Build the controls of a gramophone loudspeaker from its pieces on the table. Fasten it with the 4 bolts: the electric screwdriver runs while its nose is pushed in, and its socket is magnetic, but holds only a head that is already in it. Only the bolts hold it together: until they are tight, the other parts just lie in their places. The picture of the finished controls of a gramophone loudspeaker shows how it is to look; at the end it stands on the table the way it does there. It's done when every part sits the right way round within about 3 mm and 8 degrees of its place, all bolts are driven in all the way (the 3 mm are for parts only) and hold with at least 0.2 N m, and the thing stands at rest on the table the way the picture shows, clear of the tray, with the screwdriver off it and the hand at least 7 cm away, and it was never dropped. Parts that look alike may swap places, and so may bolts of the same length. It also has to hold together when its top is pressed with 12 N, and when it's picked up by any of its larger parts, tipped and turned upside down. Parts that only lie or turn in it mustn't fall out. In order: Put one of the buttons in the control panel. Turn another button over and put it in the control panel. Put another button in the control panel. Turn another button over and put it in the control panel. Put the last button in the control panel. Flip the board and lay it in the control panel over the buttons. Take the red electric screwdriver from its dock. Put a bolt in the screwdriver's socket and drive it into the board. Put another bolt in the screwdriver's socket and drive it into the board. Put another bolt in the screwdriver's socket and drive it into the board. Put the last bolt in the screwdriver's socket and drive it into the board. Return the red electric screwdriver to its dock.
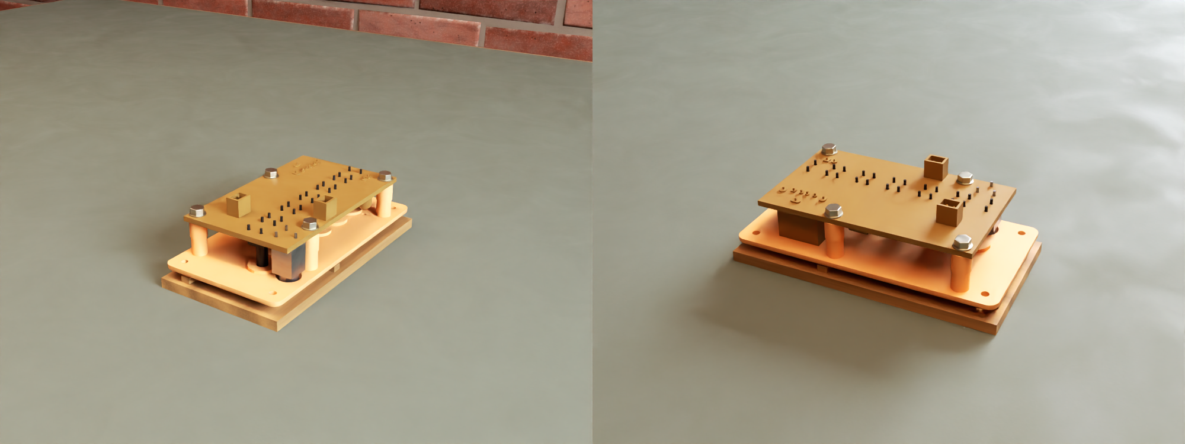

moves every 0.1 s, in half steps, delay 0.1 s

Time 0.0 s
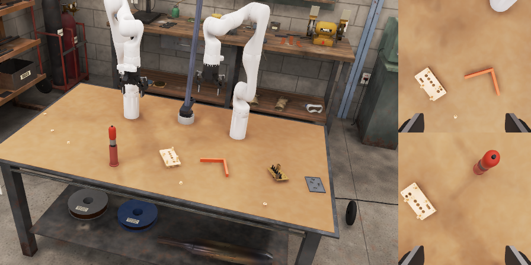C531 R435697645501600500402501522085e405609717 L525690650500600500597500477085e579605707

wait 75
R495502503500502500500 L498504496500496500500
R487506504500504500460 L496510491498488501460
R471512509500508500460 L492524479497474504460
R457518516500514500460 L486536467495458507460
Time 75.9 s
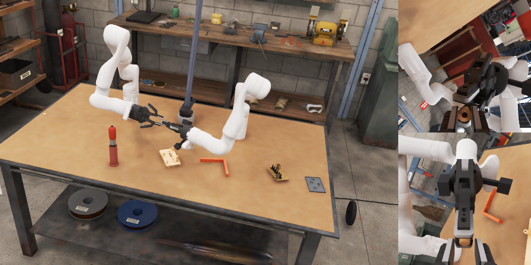C531 R470728642597524489474587458025e414635671 L475728638416498554454450427014e575661614

hold
R495498503 L504502498499500498500
R487498506 L509504496498500496500
R471500514500500504500 L513510494493500490500
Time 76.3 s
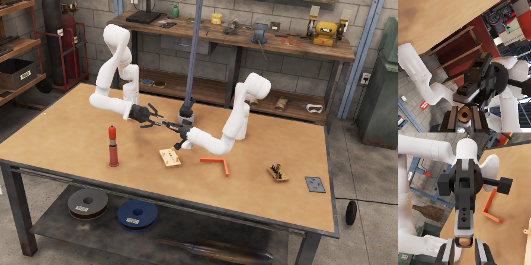C531 R470728642597524489474587458023e414635671 L476728638416498554454450427014e575660614

R456504523502500508505 L513518496487500482500
R435506531501500511500 L513526500477500471500
R419508539501500515500 L512538503470502461500
R409508546500498518500 L511544504465502455500
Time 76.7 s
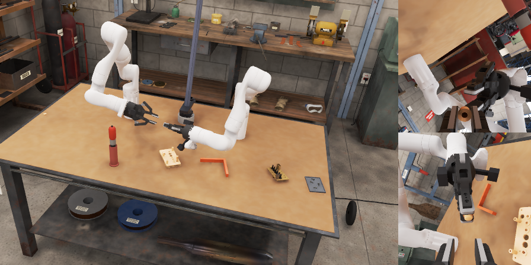C531 R461729646595529489469585458029e410633674 L478732637417514553448449431014e574652619

R404510550501498520500e476476534 L507550505462502449500
R402512549501498521500 L508550507461502446500
R401510548501498521500 L510550506460502444500
R405512543501498521500 L511546504461502448500
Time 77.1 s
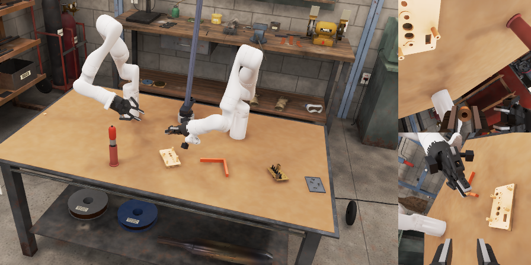C531 R441731657590542489458580458028e403627681 L480742638430554546430455445014e564633636

R415512541502496519500 L508542503466504452500
R423512539502496517500 L506540504468504456500
R428512535502498517500 L504536505471504458500
R433512532502498517500 L505532506472504460500
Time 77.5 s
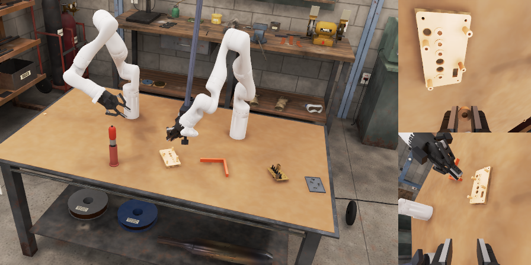C531 R422733665584553490448574458028e398624686 L482752639454584529415469456014e550623654

R432512533501498515500 L506534504473504462500
R423514535502498517500 L505538506475504461500
R416516538502498519500 L506540504475502461500
R407518542501498521500 L504538503477502467500
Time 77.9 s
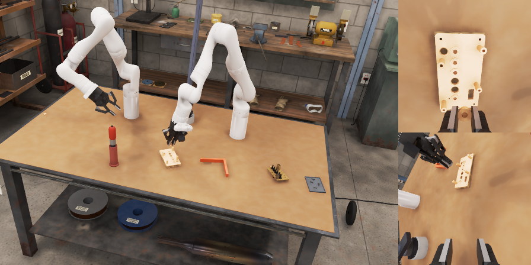C531 R407736673577563490440568458028e394623690 L484759640480597513408486463014e535622668

R397518545501498521500 L504534503483502473500
R396520546501498521500 L504528503489502481500
R400522546503498521500e472510498 L503520501
R400522546503498521500 L502512499
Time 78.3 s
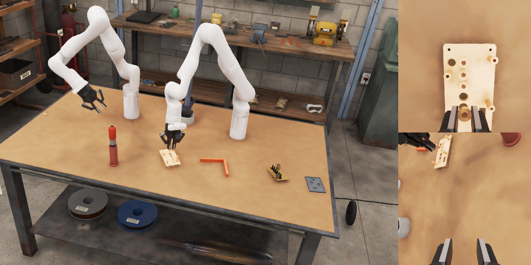C531 R386740682567574492430558458028e388623693 L484765640499600500406499465014e521626678

R399522549501498521500
R399522549502498523500
R401522548502498523500
R401522548501498521500
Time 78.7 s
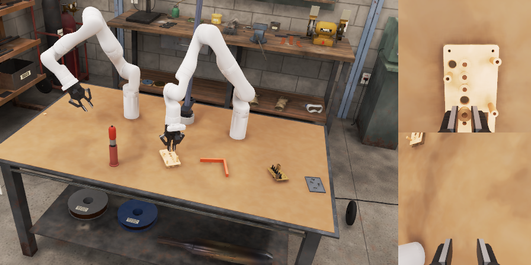C531 R365744692555583493423547458028e381625693 L484767640500600500406500465014e519627678

R400524550501498521500
R398524551504498522500
R397522549504498522500
R399522549502498523500
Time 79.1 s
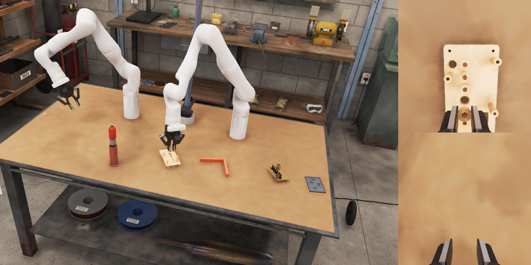C531 R343749703541591495417535457028e373628695 L484767640500600500406500465014e519627678

R401524548501498521500
R403524547501498521500
R404524546502498523500
R404522546502498523500e466520508
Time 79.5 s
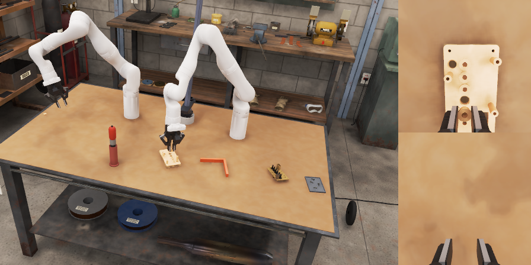C531 R322754713527596497413523456028e363632697 L484767640500600500406500465014e519627678

R404524546502498523500
R406526545501498521500
R413526540502500519500
R427524533502500517500
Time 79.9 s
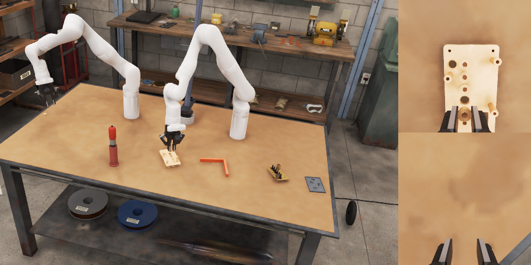C531 R301759723512599499411510455028e355637700 L484767640500600500406500465014e519627678

R443522525501498515500
R462516518501500511500
R479512508501500506500
R491504504
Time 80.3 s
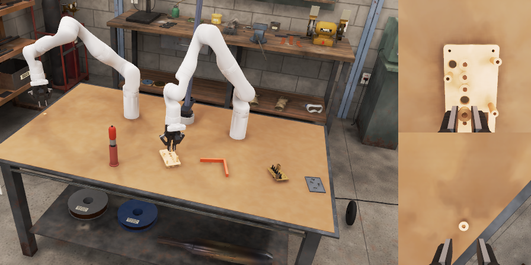C531 R289764729502600500411502455028e349641702 L484767640500600500406500465014e519627678

hold
hold
hold
hold
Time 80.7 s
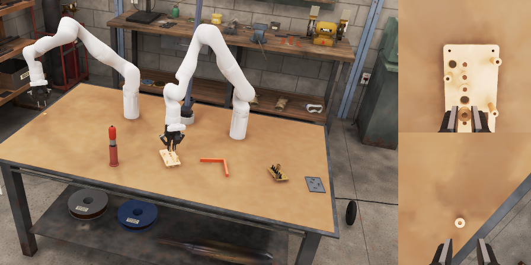C531 R287764730501600500411501455028e348642703 L484767640500600500406500465014e519627678

hold
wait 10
R502506499 L500502500
R505516497 L500508500
R509530496 L500516500
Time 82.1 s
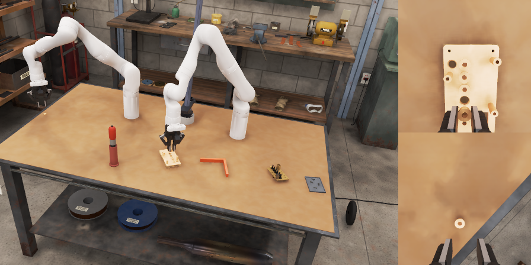C531 R288765729501600500411501455028e348642703 L484767640500600500406500465014e519627678

R509542496 L500522500
R510546497 L500524500
R507542501 L501522502
R502530499 L500516500500500500500
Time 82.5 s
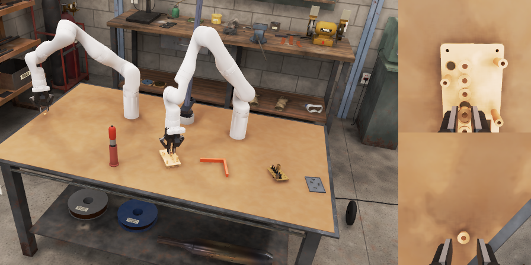C531 R290774729501600500411501455028e346645701 L484772640500600500406500465014e517629676

R503520501 L500512500
R500508500 L500512500
L500508500
R500502500 L499504498
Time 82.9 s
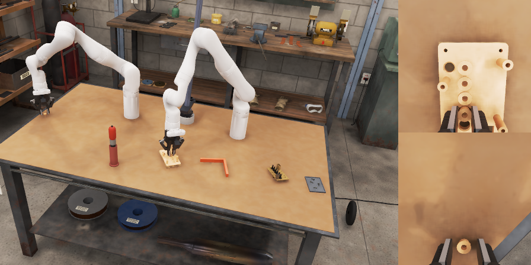C531 R290777729501600500411501455028e344647701 L484774640500600500406500465014e516631675

L499504498
hold
hold
R500500500500500500479
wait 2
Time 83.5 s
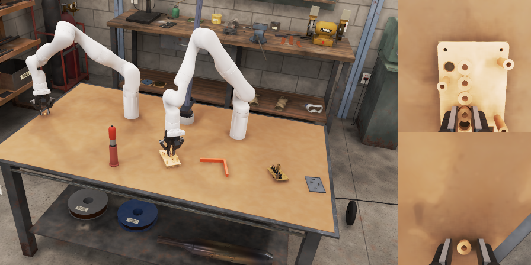C531 R290777729501600500411501455028e344647701 L484774640500600500406500465014e515631675

hold
R500500500
hold
hold
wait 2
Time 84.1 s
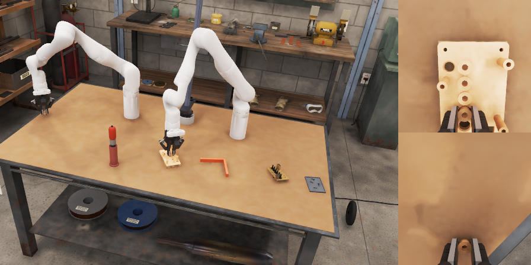C531 R290777729501600500411501455014e344647701 L484774640500600500406500465014e515631675

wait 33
L499502498500500500514
L499502498500500500506
hold
hold
hold
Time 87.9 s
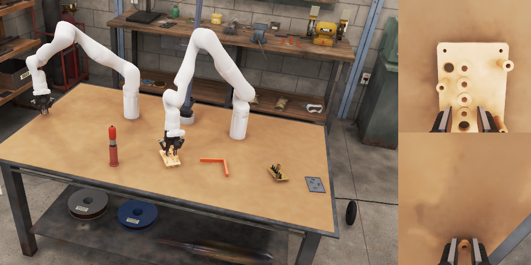C531 R290777729501600500411501455014e344647701 L484775640500600500406500465026e515631674

L500502500
R500498500 L500500500
R500492500 L502494499
R502482499500498500500 L503486501
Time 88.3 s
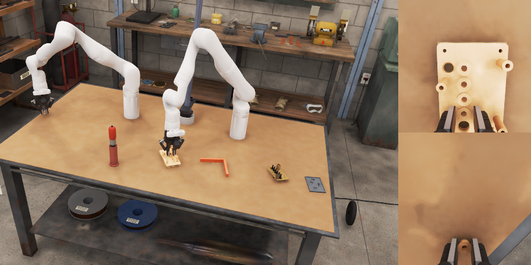C531 R290777729501600500411501455014e344647701 L484775640500600500406500465021e515631674

R511470495500494500500 L502470499
R523458489500488500500 L504460500
R539446484500480500500 L514452498
R551438478500472500500 L531450494499500498540
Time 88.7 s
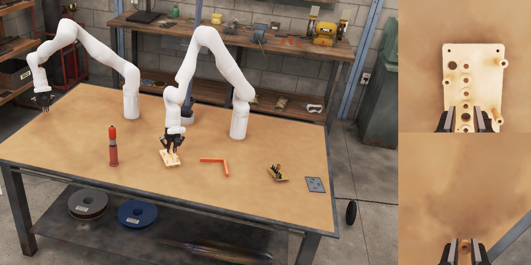C531 R292771728501600500413501451014e348642702 L485769640500600500406500465021e518628676

R565434473500466500500e580438499 L548456490497502499540
R575436466502460499500 L566464486498502501540
R584440462502458499500 L589476482500502500540
R587444460501458497500 L601482478500502500530
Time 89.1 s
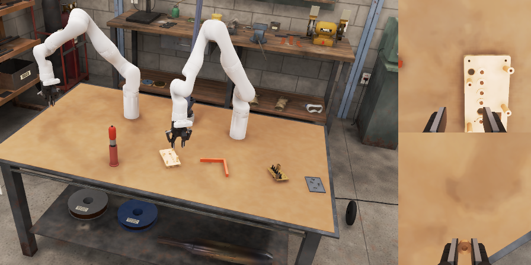C531 R305758722500600500428500431014e365629702 L495760638500600499406500466052e528621679

R590450457501458497500 L608490479497502499500
R592454456502458499500 L608490479
R595458457500458500500 L609492481
R595460459500458500500 L608492479498502501500
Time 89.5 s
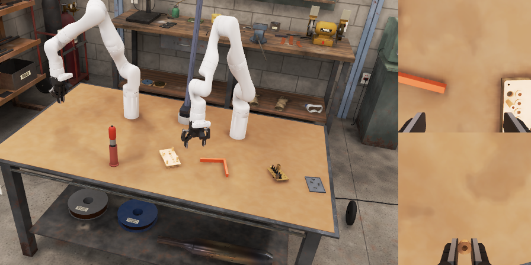C531 R325747713500600500453500412014e386616708 L517757634500600498405499468082e541615678

R600464459501458497500 L606494480
R600466459501458497500 L603496479497502499500
R599470457501458497500 L601496478497502499500
R597474453500456500500 L603496479497502499500
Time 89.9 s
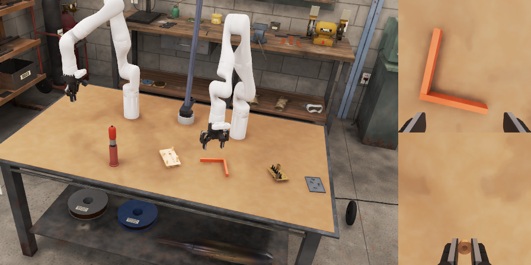C531 R346739704500600500482500402014e404608721 L539756629499600496405498469082e554612676

R597480453500456500500 L604498481
R599482452500458500500 L605500478497500499500
R600484454502458499500 L604502477497502499500
R598488455501458497500 L604504477497502499500
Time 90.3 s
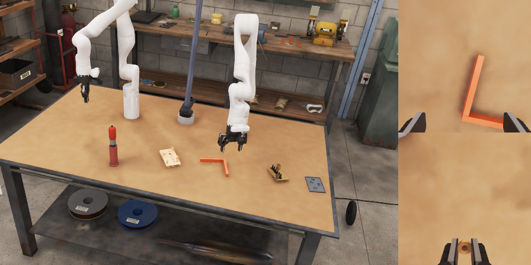C531 R367734694500600500514500401014e413605737 L561755625499600495405497470082e564611674

R598492455499458498500 L604502477
R598496455499458498500 L607500477498500501500
R601500456499458498500 L607502477496502502500
R603502455499458498500 L605508478
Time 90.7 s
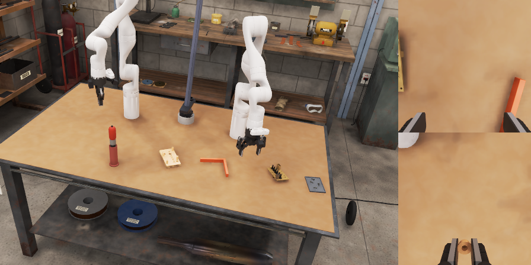C531 R388732685499600501544501410014e415605743 L584755620499600493404497472082e574612670

R603504455499458498500 L604508477497502499500
R601506456499458498500 L602508477
R602510458499458498500 L597510480497502499500
R603516460499458498500 L585514483
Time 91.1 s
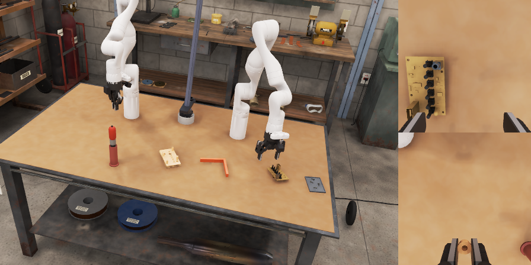C531 R410733676499600501570501428014e416605739 L606757615498600492404496473082e585614663

R603520460499458498500 L569514487
R600522459499458498500 L550516489498500501500
R598524455499458498500 L530512492
R596528456499458498500 L514510498
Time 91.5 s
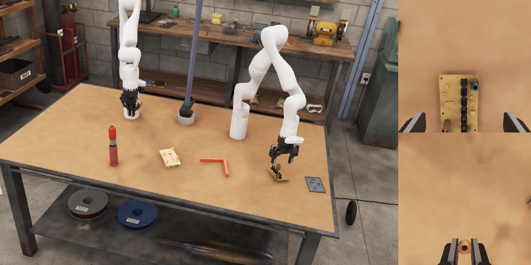C531 R432737667499600501588501453014e421606727 L621760612498600491404495474082e595618659

R595532459500458500500e549520436
R594536459500458500500 L502502499499500498500
R593540458499458498500
R591544458499458498500
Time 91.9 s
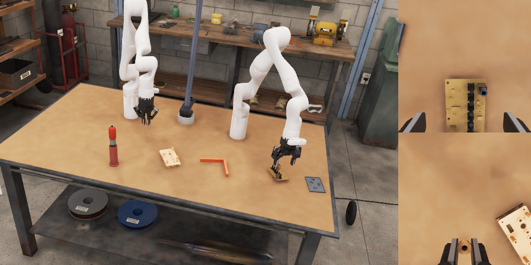C531 R452743658499600501599501483014e431611713 L623761612498599490404495474082e597619658

R587550460499458498500
R582556463499460498500
R575558466499462498500
R565556469497466499500
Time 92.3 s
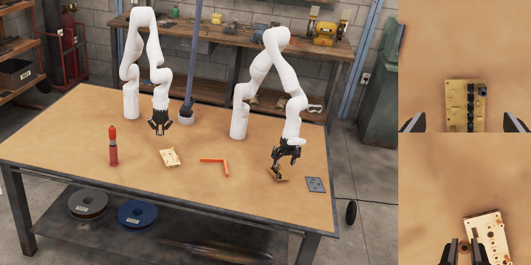C531 R471754650499600501599500514014e442619698 L623761612498599490403496474082e596619658

R550550474497474499500
R535542481499482498500
R517528490499490498500
R506516495
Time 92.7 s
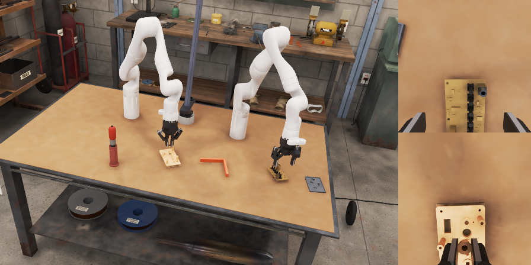C531 R482765645499600501594500534014e449628688 L623761612498599490403496474082e596619658

R502506499
R500502500500500500500
hold
hold
R498500501
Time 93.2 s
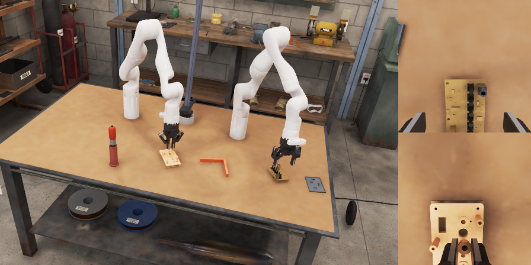C531 R484767644500600500594500535014e450629687 L623761612498599490403496474082e596619658

hold
hold
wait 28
R500502500 L500502500
R500506500 L500508500
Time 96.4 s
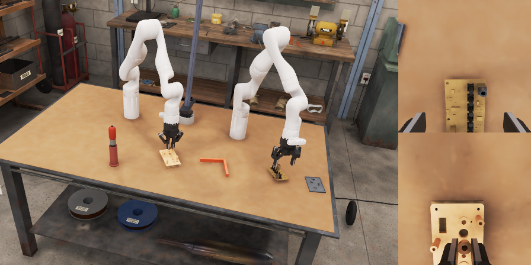C531 R483767644500600500594500535014e450629687 L623761612498599490403496474082e596619658

R499514498 L499518498
R499520498 L498532496
R499524498 L499540494498500501500
R499522498 L500548496e520526468
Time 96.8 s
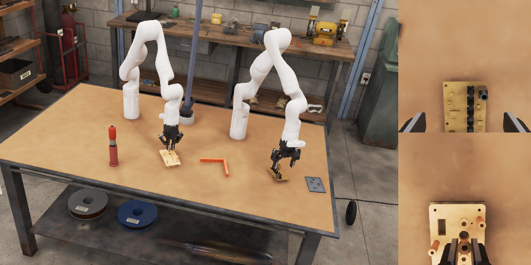C531 R483770644500600500594500535014e451630685 L623765611498599490403496474082e598621655

R500518500498500501500 L502544495
R500514500 L498540496
R501512502 L500530496
R499508498 L498522496
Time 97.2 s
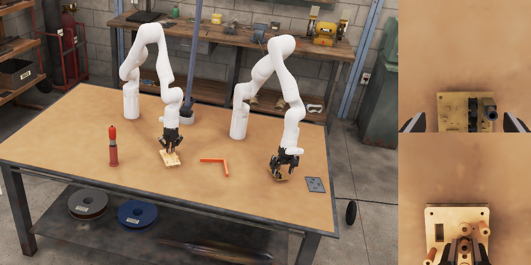C531 R483774644499600500594501535014e453632684 L623774610498599490403495474082e602626649

L500516496
L499510498
R500502500 L500506500
hold
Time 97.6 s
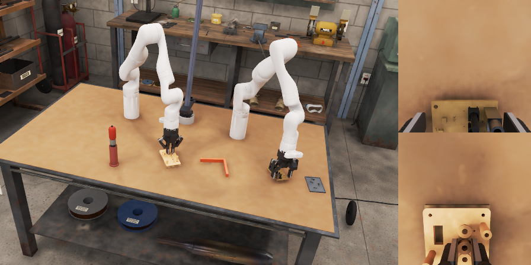C531 R483775644499600500594501535014e453633683 L623778609498599489403495474082e604628646

hold
L500500500500500500460
L500500500500500500460
L500500500500500500460
L500500500500500500460
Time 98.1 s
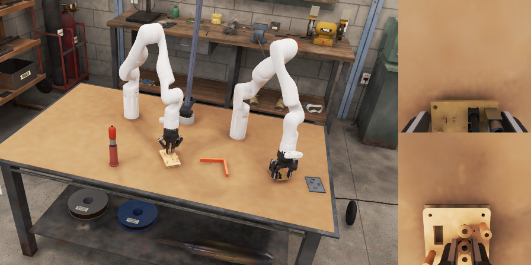C531 R483775644499600500594501535014e453633683 L623778609498599489403495474068e604628646

L500500500501500502490
L500500500501500502490
L500500500500500500490
hold
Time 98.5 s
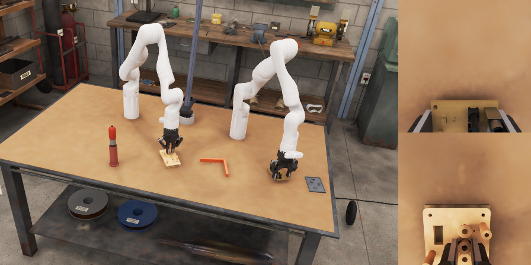C531 R483775644499600500594501535014e453633683 L623778609497599490404494474067e604628646

hold
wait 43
R500502500500500500515
R500502500500500500506
hold
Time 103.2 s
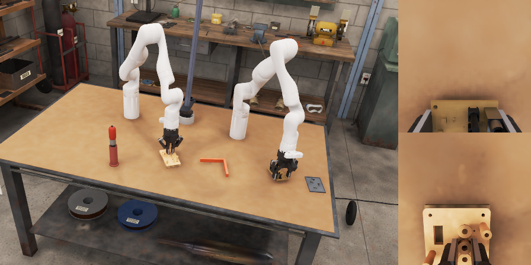C531 R483775644499600500594501535014e453633683 L623778609497599489404495474067e604628646

hold
R500500500
R500494500 L500494500
R500486500 L498486501
R502470499 L487474502500502504500
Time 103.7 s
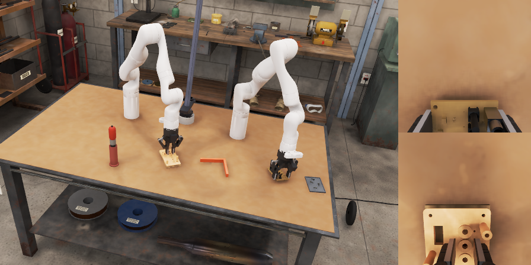C531 R483774644499600500594501535021e453633683 L623778610497599490404495474067e604628646

R500460500501502497500 L472468502503504510500
R495450509500504491500 L457460503502504514500
R486444518497506484540 L441456506505506520500
R475442532495510471540 L425452510506510526500
